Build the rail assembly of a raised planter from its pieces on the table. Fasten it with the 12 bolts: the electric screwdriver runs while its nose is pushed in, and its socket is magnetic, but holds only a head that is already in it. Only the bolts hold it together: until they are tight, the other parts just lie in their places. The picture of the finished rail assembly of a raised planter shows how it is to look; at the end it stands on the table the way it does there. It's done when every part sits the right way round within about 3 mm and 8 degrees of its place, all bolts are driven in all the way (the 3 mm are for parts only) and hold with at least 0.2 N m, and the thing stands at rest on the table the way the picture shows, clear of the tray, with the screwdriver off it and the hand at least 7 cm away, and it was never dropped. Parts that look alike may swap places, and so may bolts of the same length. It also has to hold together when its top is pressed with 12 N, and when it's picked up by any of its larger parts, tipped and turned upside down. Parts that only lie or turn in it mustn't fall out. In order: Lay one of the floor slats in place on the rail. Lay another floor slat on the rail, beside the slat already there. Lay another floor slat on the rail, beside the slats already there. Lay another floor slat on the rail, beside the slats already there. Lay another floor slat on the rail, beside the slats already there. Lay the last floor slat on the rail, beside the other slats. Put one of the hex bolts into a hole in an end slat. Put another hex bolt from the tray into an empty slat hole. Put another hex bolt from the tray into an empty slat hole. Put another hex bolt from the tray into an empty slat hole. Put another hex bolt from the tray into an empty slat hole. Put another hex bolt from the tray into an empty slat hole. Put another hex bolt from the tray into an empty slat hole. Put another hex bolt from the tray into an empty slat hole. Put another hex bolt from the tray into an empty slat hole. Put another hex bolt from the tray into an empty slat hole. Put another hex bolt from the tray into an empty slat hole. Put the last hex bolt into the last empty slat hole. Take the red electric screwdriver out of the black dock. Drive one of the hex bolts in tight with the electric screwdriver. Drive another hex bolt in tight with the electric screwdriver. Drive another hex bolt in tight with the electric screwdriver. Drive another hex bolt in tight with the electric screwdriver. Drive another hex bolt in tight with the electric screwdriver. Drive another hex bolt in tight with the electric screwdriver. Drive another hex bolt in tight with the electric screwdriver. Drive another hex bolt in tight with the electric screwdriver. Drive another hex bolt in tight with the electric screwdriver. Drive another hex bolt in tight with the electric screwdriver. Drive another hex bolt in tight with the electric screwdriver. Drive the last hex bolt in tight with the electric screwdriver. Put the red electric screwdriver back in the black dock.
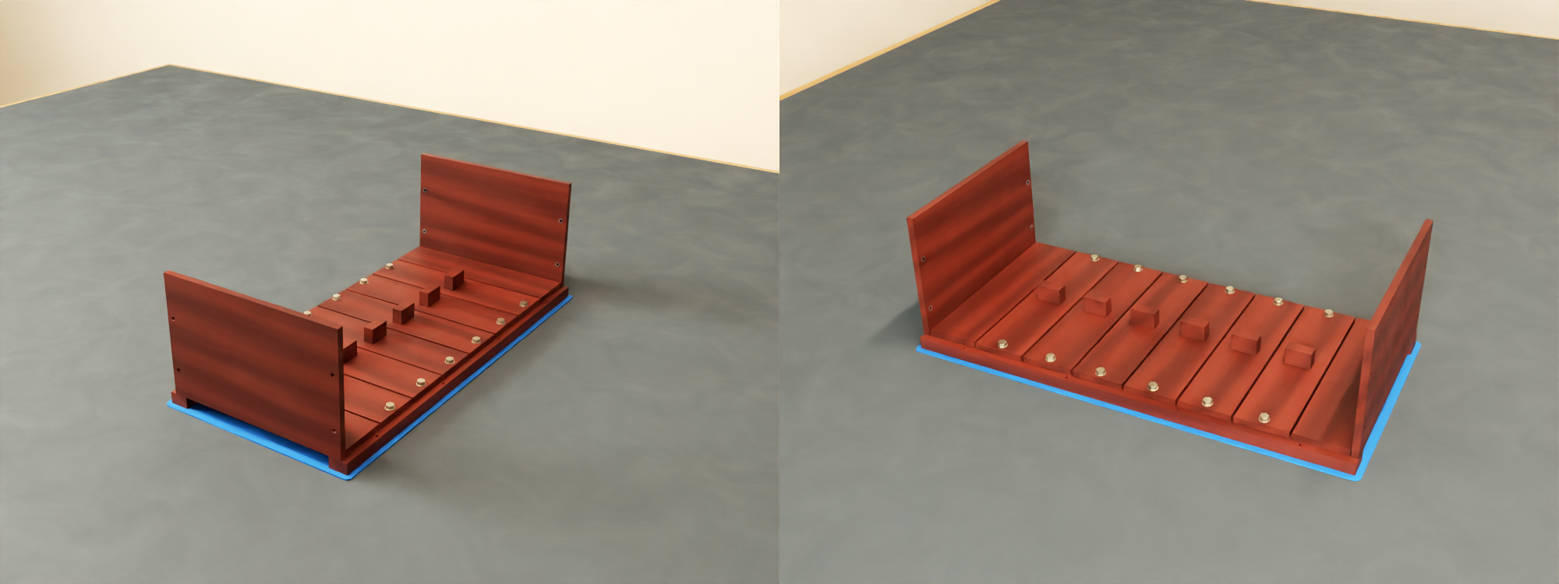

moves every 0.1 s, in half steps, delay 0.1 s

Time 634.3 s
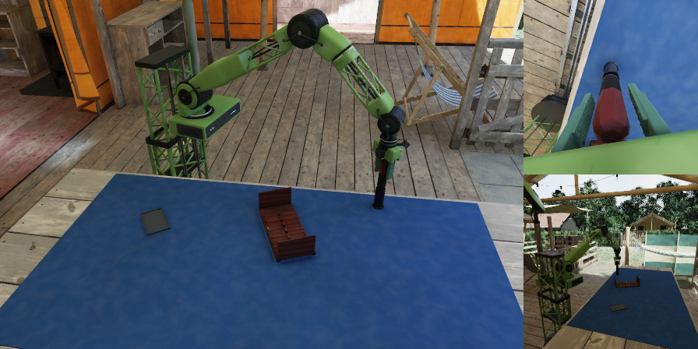C534 R617739593501600500548500412056e540602637

R500504500500500500460
R500500500500500500460
hold
hold
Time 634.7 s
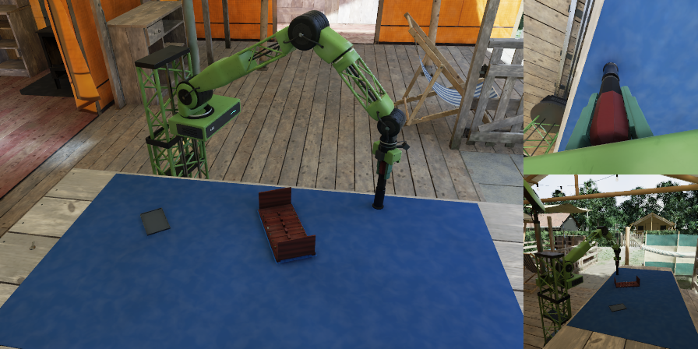C534 R617740593501600500548500412034e540603637

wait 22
R500494500
R500486500
R500466502
R500446502
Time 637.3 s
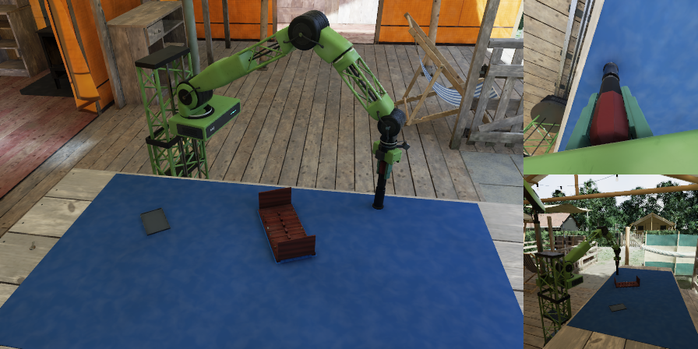C534 R617739593501600500548500412034e539601637

R500426500
R502414498
R504406499
R505408497
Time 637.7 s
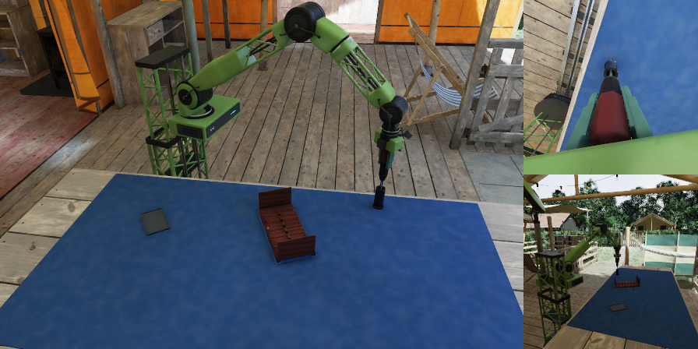C534 R617720593501600500548500412034e534592640

R502422498
R500442500
R498466502
hold
